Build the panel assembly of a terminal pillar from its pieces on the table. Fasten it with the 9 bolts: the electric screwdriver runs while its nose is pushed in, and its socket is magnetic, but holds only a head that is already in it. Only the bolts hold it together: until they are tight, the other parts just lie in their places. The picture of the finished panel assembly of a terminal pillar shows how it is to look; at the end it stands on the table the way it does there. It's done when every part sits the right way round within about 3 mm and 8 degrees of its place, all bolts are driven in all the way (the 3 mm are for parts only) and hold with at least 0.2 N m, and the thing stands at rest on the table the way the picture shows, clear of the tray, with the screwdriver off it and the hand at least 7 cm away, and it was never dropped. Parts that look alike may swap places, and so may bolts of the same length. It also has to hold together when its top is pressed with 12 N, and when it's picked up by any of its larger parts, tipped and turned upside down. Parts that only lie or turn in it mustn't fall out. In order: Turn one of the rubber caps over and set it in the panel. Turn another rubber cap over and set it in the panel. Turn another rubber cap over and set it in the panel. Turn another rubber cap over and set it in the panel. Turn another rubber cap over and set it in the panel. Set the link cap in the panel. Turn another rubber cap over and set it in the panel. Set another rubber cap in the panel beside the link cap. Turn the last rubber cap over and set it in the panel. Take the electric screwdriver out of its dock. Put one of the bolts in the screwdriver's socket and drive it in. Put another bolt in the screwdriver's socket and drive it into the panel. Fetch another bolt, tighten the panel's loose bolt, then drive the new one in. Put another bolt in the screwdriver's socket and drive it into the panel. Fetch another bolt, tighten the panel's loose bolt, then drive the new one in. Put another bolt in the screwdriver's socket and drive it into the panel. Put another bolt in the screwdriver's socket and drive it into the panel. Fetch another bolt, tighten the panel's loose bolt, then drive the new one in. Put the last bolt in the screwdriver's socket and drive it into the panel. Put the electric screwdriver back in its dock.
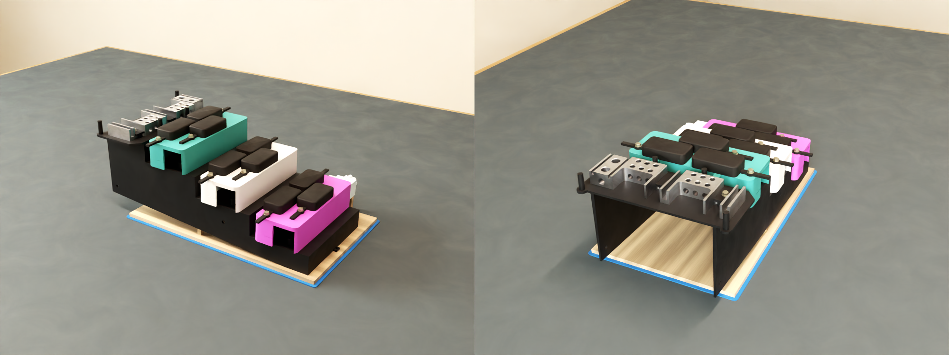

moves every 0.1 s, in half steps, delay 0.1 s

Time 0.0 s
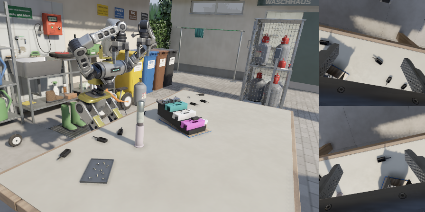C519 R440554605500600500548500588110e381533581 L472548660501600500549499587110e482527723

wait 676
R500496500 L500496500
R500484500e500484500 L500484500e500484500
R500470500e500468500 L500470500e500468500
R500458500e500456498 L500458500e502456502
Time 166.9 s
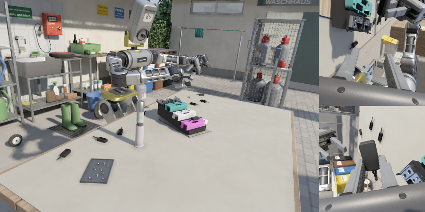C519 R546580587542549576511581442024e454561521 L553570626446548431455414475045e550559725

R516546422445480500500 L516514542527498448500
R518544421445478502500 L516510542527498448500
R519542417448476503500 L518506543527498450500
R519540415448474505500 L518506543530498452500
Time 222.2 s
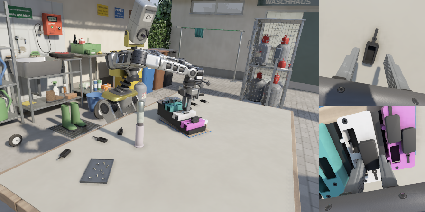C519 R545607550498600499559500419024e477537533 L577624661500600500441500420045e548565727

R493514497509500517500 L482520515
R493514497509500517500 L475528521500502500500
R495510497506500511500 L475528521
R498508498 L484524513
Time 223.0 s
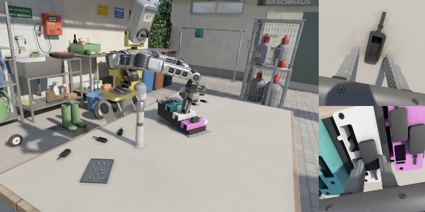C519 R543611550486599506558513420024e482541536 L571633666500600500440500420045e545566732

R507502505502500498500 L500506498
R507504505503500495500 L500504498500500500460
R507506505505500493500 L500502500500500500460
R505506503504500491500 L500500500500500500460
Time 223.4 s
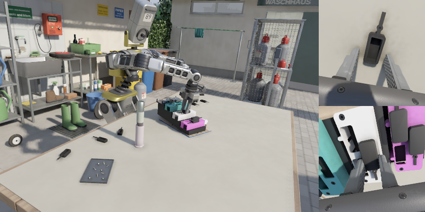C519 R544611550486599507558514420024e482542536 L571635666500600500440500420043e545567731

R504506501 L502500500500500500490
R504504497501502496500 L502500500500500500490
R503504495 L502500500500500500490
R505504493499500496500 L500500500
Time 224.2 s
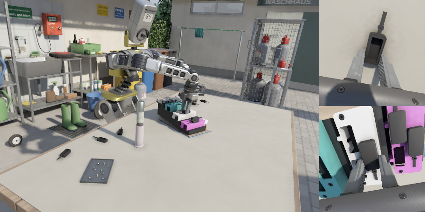C519 R544612549493599508559511420024e478542533 L571633666500600500440500420025e545567731

R503506495495504497500 L500458498
R503506495493502495500 L500456502
R502506498493502495500 L500464502
R502506498493502495500 L502476500
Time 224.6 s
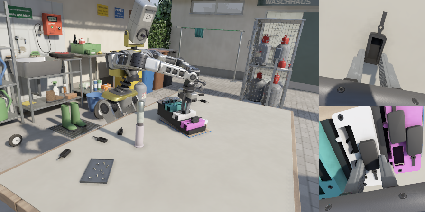C519 R544612549496600504559505419024e477541532 L571625666500600500440500420025e545564732

R502506500 L502488500
hold
R502506498500500500500
hold
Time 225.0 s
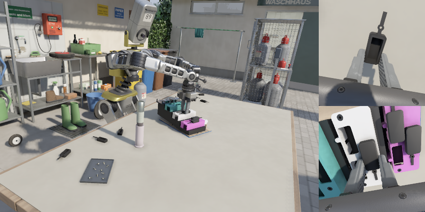C519 R544612550498600501559502419024e477540532 L571621666500600500440500420025e545563732

hold
hold
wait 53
R502506500500500498515
R502506500500500498507
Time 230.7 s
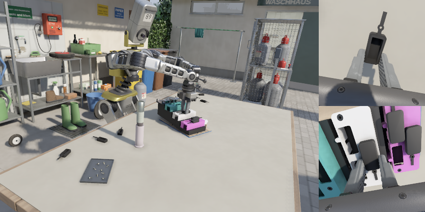C519 R544612550498600501559502419030e477540532 L571621666500600500440500420025e545563732

R500504498
hold
R500498500 L497498496498498500500
R498492500e501488504 L494492489494494503500
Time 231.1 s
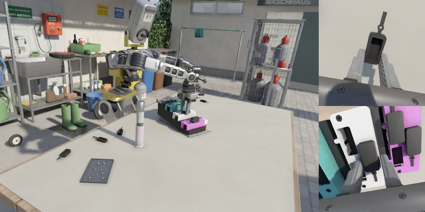C519 R544613549498600501559502419031e477540532 L571621666500600500440500420025e545563732

R500484500 L486484478491488506500e504492497
R500482500 L477474466486480511500
R502482500 L471466450479474516500
R502484502 L466462437473468521500
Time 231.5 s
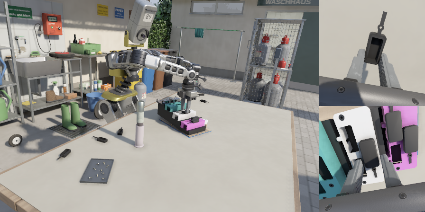C519 R544610549498600501559502419031e477537532 L568617660495599491450489414025e545562732

R501478504504498497500 L463456432474462525500
R494472509513496494500 L460456428475462529500
R486464515522494488505 L460458426473462531500
R480460522531490480500 L460458426474462533500
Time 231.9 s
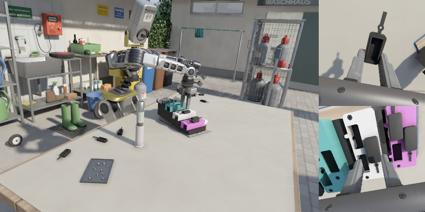C519 R543604551502600507561505421031e474536531 L560607644481593468480465408025e547563730

R474460527538488475500 L460456428476464537500
R471462530543488470500 L459454430479468538500
R469462530547486467500 L459454430479468540500
R468460526547486467500 L454452429481470542500
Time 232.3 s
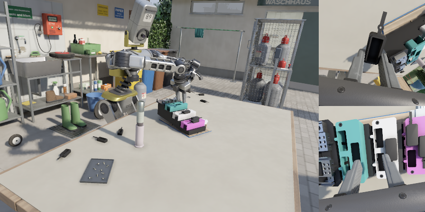C519 R537595557520591537569514429036e458539522 L551598628469578446517449416025e548565727

R470456524545488465503 L454448427481472542500e510508478
R468454524544488463500 L456446429482474544500
R466452527544490461500 L459444430484476548500
R468454526544492461500 L461446432485478550500
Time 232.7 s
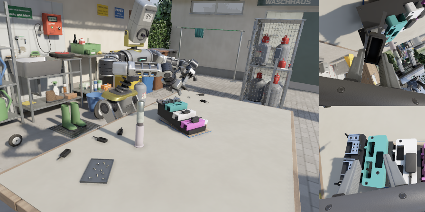C519 R530585562536565567580515442039e440548517 L541586612459557429551450430025e551567722

R468454526544492461503 L465446433485480550500
R470452526543492460500 L468446435485484550500
R471452521539494460500 L468446435485486552500
R473458517534498465500 L464448437487488551500
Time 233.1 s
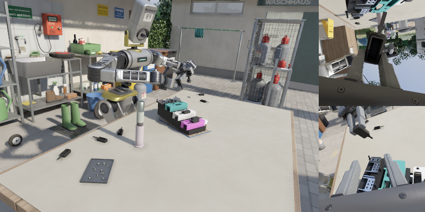C519 R523574568547527584586508450042e427556517 L533574597453531418576468444025e553572714

R477468516529498472500 L465452441489492549500
R482478511521498480500 L469458451489496543500
R489488506512498488505 L476466460490496534500
L485476472494498523500
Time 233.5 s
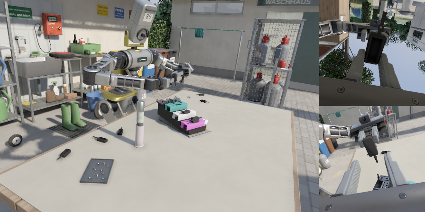C519 R518568570549502587587501451045e420560518 L526564585450507414586492450025e554578703

R498500502502500500497 L491486483497500515500
hold
hold
L500500500500500500500
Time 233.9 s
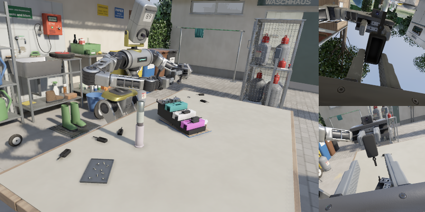C519 R518568571549500587587500451044e420560518 L524561582450500413587499450025e554581699

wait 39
R500500502
R504500509
R510502521500500498500
R518504533
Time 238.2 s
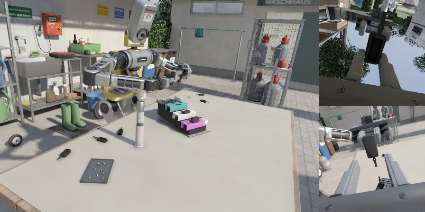C519 R519568572549500587587500451044e420560518 L524561582450500413587499450025e554581699

R524502540500502498500
R521500539500502498500e524502498
R514500530500502498500
R510500521
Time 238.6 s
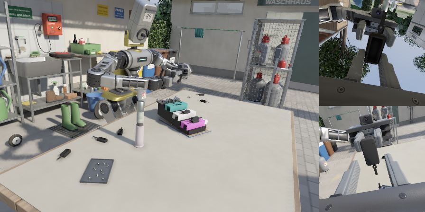C519 R523568581549499587587499451044e425562518 L524561582450500413587499450025e554581699

R506500513
R505500507
R503500506
hold
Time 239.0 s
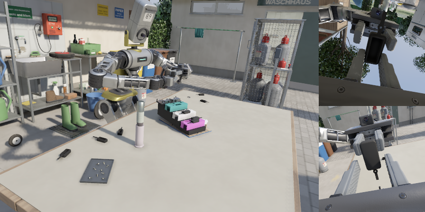C519 R524568583550499587587498450044e427563518 L524561582450500413587499450025e554581699

hold
R500500500500500500460
R500500500500500500460
R500500500500500500460
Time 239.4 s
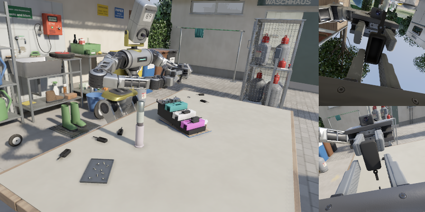C519 R525568584550499587587498450027e428563518 L524561582450500413587499450025e554581699

R498500500500500500490
R498500500500500500490
R500500500500500500490
hold
hold
hold
R498500500
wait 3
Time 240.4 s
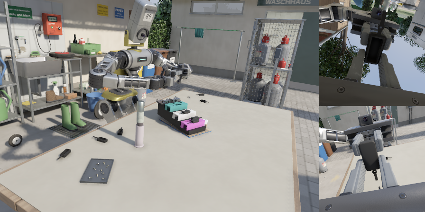C519 R525568583550499586586499450025e428563518 L524561582450500413587499450025e554581699

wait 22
L502500500500498500520
hold
hold
hold
R500500498 L501500504
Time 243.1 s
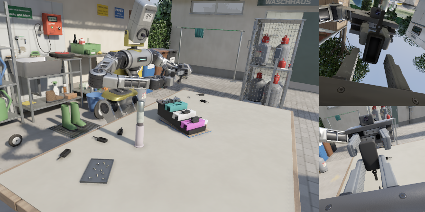C519 R524568584550499587587498450025e427563518 L524561582451500413587500451045e554580699

R499502494496500503500 L506502511
R498506490493500507500 L514506520501500496500
R500512488486500513500 L524512532502500487500
R503518485479500520500 L535520546504502479500
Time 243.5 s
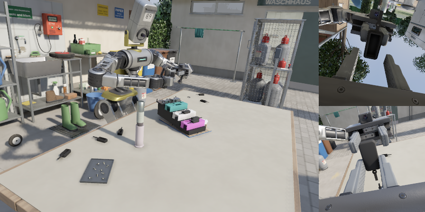C519 R524569582550505587587500450025e427562517 L526562585451502413587497451045e553580702

R509526484471502530500 L543530559506504468500
R513532481466504537500 L551536566507504458500
R515534481462504537500 L554542571509506452500
R515532483460506538500 L554544575511510449500
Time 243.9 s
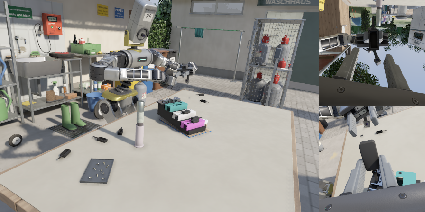C519 R526575578546535581585508448025e430554516 L536569599452519415582477448045e551577713

R515530483458508538500e547442504 L556544575511514449500
R515530481458510538500 L558546573513516449500
R514532477458512538500 L562548570513518449500
R512532477458512536500 L560546570513522451500
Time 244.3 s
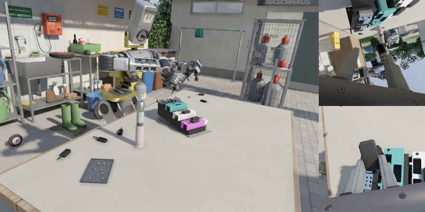C519 R529582574535570562578514439025e440543517 L549579615456545423562453437045e549572723

R514530479457512534500 L560544574514524453500
R514528479457514534500 L561542578516524452500
R512526477457514532500e572446538 L557546577516526454500
R510526478456514528500 L554548575516530456500
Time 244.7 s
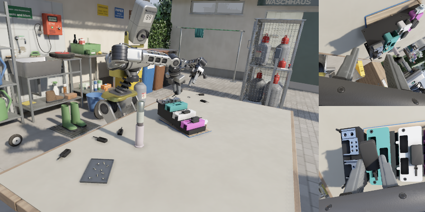C519 R532589569518593532568512428025e455532522 L562589632464568436530444423045e547568728

R509528482462512525500 L555546579519532458500
R506532489469510520500 L558544583519534460500
R501532494476508513500 L564544582519534462500
R495530497485504509500 L564546582522536465500
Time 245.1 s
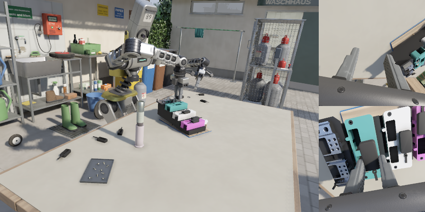C519 R534596566502600505560502420025e469524531 L575599650474585455493452413045e546565731

R496524501 L564546582524538467500
R496516503 L563546578525540469500
R496508503500500500500 L561544576525540471500
L556542573526540473500
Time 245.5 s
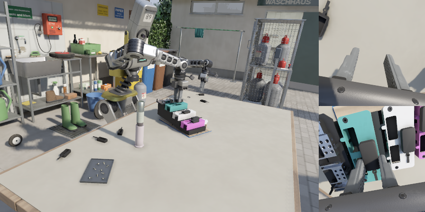C519 R533600566500600500559501419025e472525533 L589609668486596477457473413045e546564731

L553544566524536477500
L545544557521530482500
L532544543516524487500
L521538529511516492500
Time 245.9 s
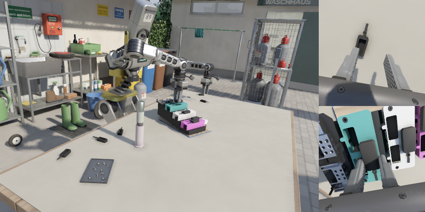C519 R533600566500600500559501419025e472525533 L600618682497600496434495425045e546565731

L511528514
L503516504502502500500
L500506500
hold
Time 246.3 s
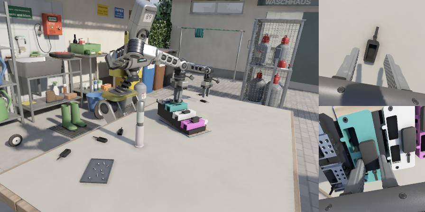C519 R533600566500600500559501419025e472525533 L602624685499600500430500429045e546566730

hold
hold
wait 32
R500504500503500506500 L496506503
R498510498506502513500 L491512508
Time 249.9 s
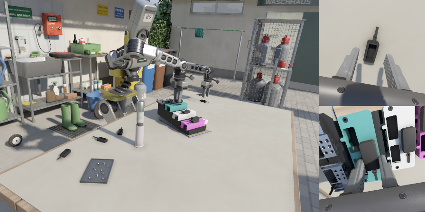C519 R533600566499600501559501419025e472525533 L602624685499600500430500428045e546566730

R496514499507502515500 L484522515502500500500
R496512499504500513500 L477530520
R498510498504500509500 L479530518
R502510500 L486526511
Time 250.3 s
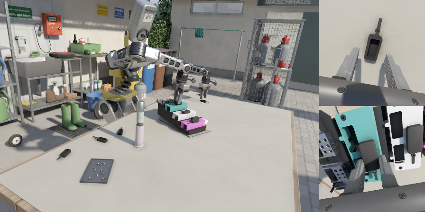C519 R532603566489599505558511419025e475528534 L598629689500600501430500428045e543566734

R502506502 L493522505
R505502505 L498520500
R505500507 L502518500
R507502507 L502512500
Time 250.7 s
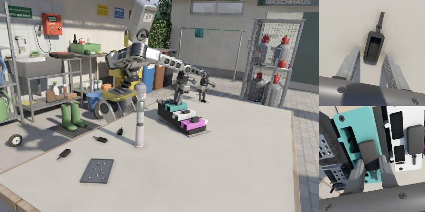C519 R532604566487599505557512419025e476529535 L596634689500600501430500429045e542567735

R508502509 L502506502
R506504509505500493500 L502502502500500498460
R505506507506500491500 L502502500500500498460
R505506505506500491500 L500500500500500500467
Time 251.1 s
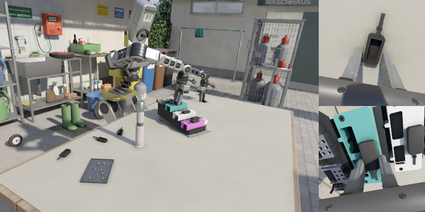C519 R532604566489599506557511419025e476529534 L597635689500600501430501429025e542567735

R507506503
R506506501503500495500
R506506497
R507506495
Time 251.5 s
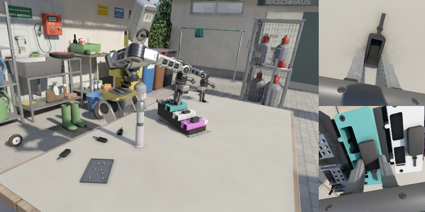C519 R532604566492599509558512420025e474530533 L596635690500600501430501429025e542567735

R507506493497500494500 L500496500
R507506493492500491500 L500488500
R507506493490502492500 L502474500
R505506495491506494500 L504462499
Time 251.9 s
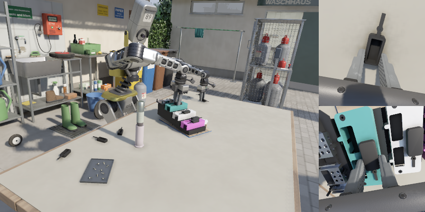C519 R532604565495600507560508420025e473530532 L596633690500600501430501429025e542567735

R503508495493506495500 L502458500
R504508497493504495500 L500458500
R502506500493502497500 L500464500
R502506500493500497500e503488506 L500476500
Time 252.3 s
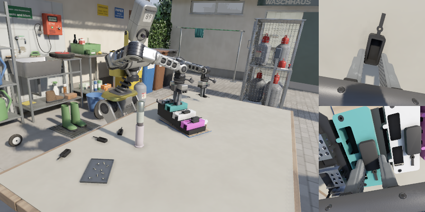C519 R532605565499600503558503419025e472528532 L596623690500600501430501429025e542564736

R502506500495500497500 L500488500
hold
R502506500
hold
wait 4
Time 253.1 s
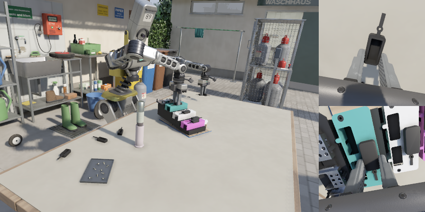C519 R532605565500600500559500419025e472526533 L596621690500600501430501429025e542563736

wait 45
R502506500500502500515
R502506500500502500507
hold
R500500500
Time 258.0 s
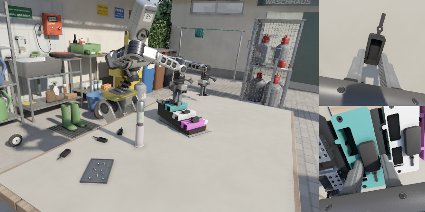C519 R533606565500600500558500419032e473527533 L597621690500600501430501429025e542563736

L498498498500498500500
R500492500 L494496489496494503500
R500486500 L486490478491490506500
R500484498 L477482464485480509500
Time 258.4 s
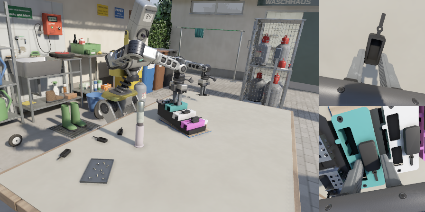C519 R533604565500600500558500418032e473526533 L596620688499600499432498426025e542563736

R500486498 L466474449480472514500
R500486498 L456468435477466520500
R498484500502498500500 L450464426474460525500
R497476507509496494500 L447456420473458529500
